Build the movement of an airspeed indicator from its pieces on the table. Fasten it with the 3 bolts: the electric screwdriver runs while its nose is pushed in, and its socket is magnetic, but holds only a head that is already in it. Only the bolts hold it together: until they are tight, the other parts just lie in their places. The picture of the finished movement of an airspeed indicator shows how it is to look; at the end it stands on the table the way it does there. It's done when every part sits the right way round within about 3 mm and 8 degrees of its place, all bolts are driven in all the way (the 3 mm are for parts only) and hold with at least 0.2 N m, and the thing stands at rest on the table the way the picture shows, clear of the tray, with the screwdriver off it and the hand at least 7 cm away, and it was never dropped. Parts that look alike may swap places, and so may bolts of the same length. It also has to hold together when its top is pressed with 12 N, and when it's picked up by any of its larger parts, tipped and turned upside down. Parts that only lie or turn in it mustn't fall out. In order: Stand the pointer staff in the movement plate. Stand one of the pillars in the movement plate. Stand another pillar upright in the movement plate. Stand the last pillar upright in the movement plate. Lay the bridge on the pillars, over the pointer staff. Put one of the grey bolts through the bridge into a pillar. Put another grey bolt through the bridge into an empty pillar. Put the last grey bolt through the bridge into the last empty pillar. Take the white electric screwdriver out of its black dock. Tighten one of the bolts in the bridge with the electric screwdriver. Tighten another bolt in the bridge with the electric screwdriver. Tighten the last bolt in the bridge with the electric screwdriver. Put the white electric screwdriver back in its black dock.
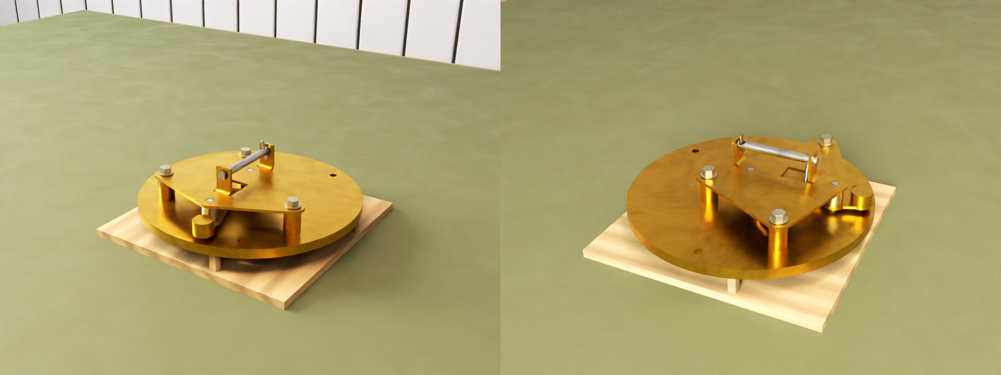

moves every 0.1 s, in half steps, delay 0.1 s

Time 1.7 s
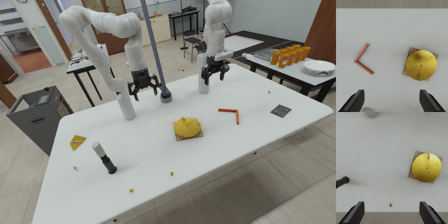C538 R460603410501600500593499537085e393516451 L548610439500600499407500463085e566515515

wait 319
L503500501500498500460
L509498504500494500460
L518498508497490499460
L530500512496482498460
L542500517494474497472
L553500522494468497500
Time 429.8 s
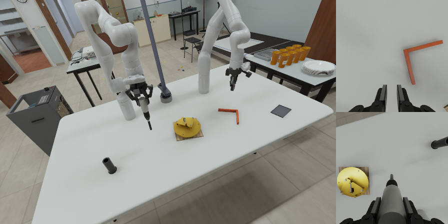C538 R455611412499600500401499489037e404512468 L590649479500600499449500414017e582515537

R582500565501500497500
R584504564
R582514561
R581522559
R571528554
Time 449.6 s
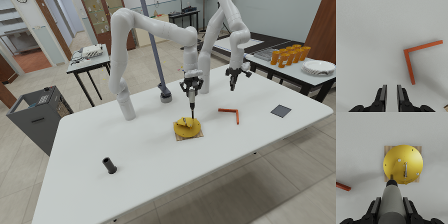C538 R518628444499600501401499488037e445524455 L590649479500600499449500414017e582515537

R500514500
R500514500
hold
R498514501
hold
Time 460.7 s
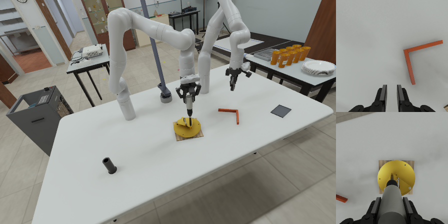C538 R512627427500600500401500488037e442524455 L590649479500600499449500414017e582515537

R500508500
R500510500
R500510500
R500510500
R500510500
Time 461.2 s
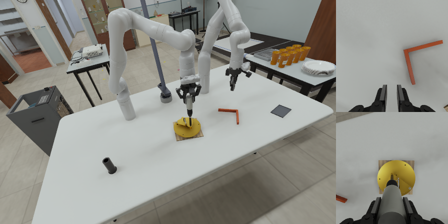C538 R512627427499600500401499488037e442524454 L590649479500600499449500414017e582515537

R500512500
hold
hold
R500510500
hold
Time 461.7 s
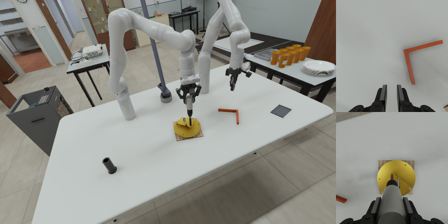C538 R512628427499600500401499488037e443524454 L590649479500600499449500414017e582515537

hold
hold
hold
hold
R498510501
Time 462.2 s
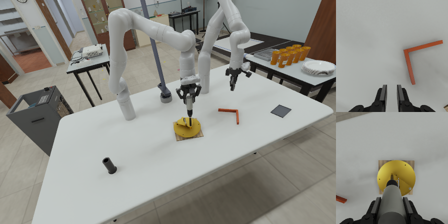C538 R512628427499600500401499488037e443524454 L590649479500600499449500414017e582515537

R498512501
R500512500
R500512500
R500514500
hold
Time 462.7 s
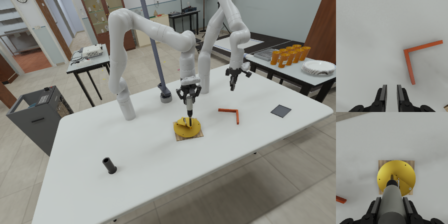C538 R512629427499600500401499488037e443524454 L590649479500600499449500414017e582515537

R500514500
hold
R498514501
R498514501
R498516501
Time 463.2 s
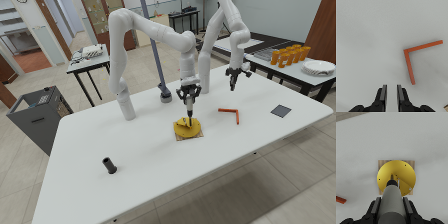C538 R512629427499600500401499488037e443524454 L590649479500600499449500414017e582515537

hold
hold
hold
hold
R500516500
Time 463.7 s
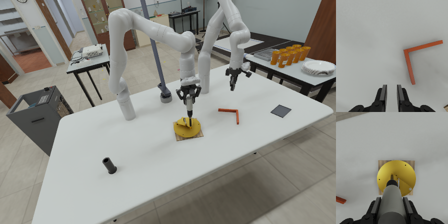C538 R512629427499600500401499488037e443524454 L590649479500600499449500414017e582515537

hold
hold
hold
R498516501499500498500
hold
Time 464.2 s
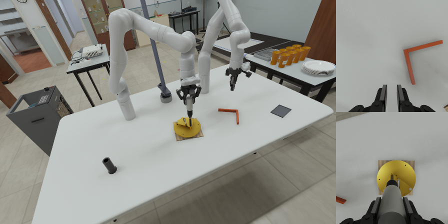C538 R512629427499600500401499488037e443524454 L590649479500600499449500414017e582515537

hold
hold
Re508502509
hold
hold
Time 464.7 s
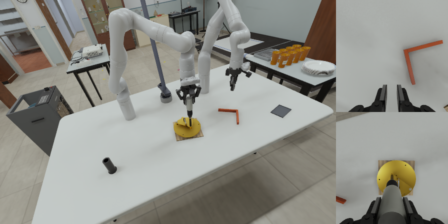C538 R512629427499600500401500488037e443524455 L590649479500600499449500414017e582515537

hold
R500516500
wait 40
R500514500
R500510500
R500502500
R500492500
